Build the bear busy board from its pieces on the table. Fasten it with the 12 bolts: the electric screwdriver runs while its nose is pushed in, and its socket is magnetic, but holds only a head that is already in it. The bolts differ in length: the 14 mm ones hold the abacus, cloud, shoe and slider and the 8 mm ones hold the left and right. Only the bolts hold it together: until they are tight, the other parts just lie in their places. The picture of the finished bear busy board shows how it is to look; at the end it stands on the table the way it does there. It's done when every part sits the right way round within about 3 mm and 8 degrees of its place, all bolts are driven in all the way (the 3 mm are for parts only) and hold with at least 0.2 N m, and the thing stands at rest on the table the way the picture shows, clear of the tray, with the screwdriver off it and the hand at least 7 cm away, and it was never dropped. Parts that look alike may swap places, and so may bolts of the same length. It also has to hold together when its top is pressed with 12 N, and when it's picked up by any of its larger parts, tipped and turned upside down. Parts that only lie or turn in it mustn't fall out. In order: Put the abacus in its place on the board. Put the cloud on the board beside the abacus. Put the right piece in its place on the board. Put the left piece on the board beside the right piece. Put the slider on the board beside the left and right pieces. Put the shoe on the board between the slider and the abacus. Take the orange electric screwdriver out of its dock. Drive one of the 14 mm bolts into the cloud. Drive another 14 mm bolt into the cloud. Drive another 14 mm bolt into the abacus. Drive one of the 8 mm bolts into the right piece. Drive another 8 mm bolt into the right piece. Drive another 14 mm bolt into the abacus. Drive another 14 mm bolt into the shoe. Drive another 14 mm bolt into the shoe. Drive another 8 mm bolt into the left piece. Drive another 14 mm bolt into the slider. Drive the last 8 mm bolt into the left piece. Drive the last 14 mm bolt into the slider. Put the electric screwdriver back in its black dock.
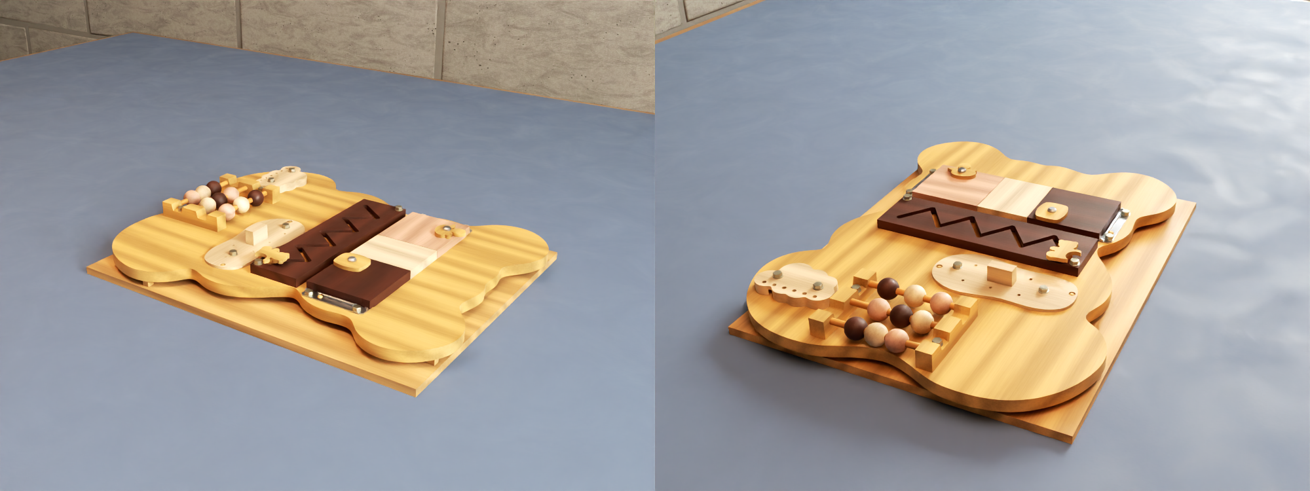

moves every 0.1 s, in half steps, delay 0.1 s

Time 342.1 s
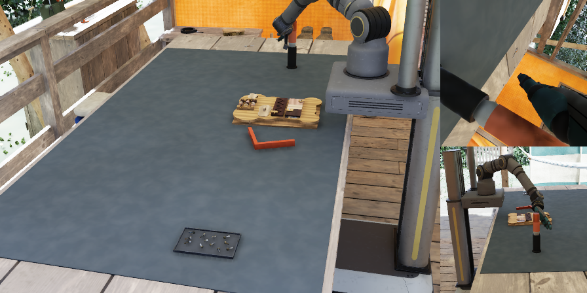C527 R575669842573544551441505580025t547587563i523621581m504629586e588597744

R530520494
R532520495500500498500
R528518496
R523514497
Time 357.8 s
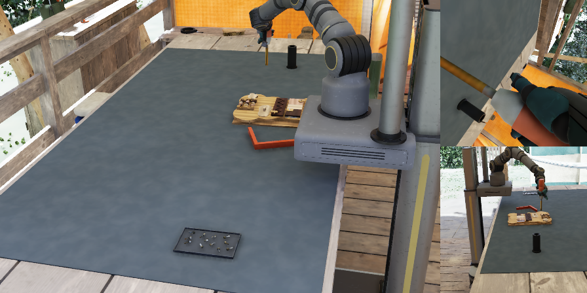C527 R548647774574547549440511579000t554581566i518535578m505527568e562588668

R485504464499486494500
R472508429496472489500
R462514402493462484500
R461516394491460484500i500497491
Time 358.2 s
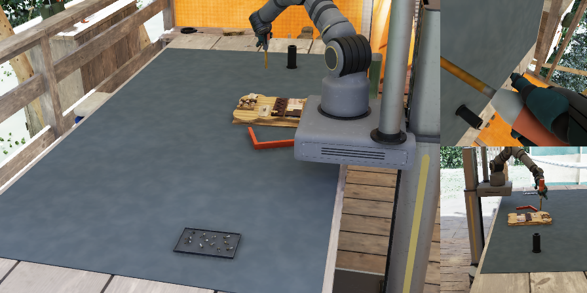C527 R545649767570544556433515572000t554581566i518535578m505527568e561583665

R463518394489460485500
R465518394487460485500
R467516395484460486500m500501490e519454457
R467516397483460486500
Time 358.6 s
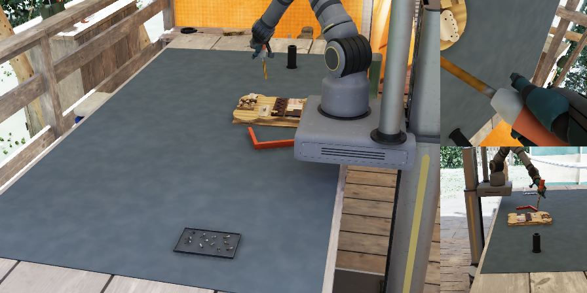C527 R538652748558541570419527552000t554581566i518534578m505527568e562572655

R468516399480460488500
R466516401478460487500i500497491
R466514401478462489500
R464512402478462489500
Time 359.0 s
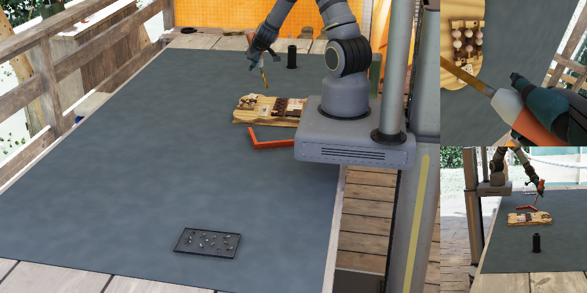C527 R531655730543546578411538526000t554581566i518534578m505527567e565564647

R466512403475462491500
R466512403473462490500
R468512401473464490500
R470512402473464492500
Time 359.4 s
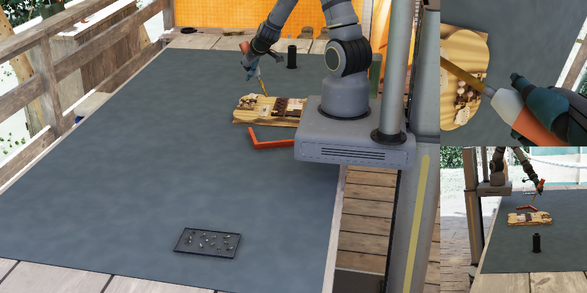C527 R525657713527555579411545499000t554581566i518534578m505526567e567560640

R470512402473464492500
R472512402471462492500
R472512400471462494500
R474512400471464494500e502492472
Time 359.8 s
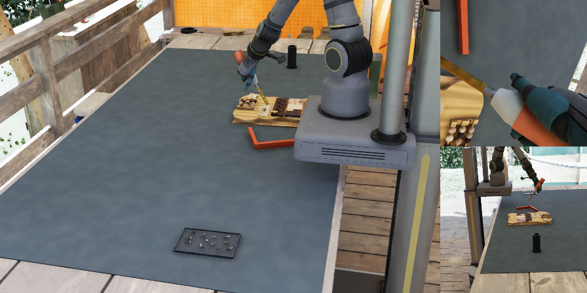C527 R519660695513566574417548471000t554581566i518534578m505526567e569557633

R475512398471464494500
R473510396473462494500
R476510395473462494500m500501490
R476510395473462494500
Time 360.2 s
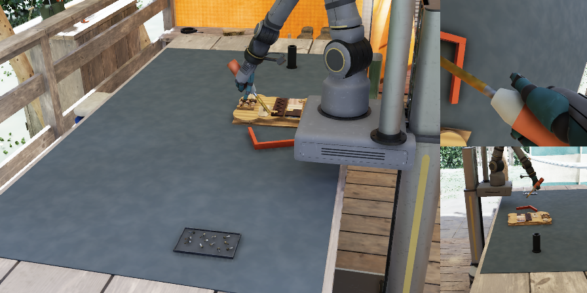C527 R514663676500577563428544446000t554581566i518534578m505526567e569555628

R476510393473462494500
R476510393474460497500
R474512392476460497500i500497491
R474512390477460495500
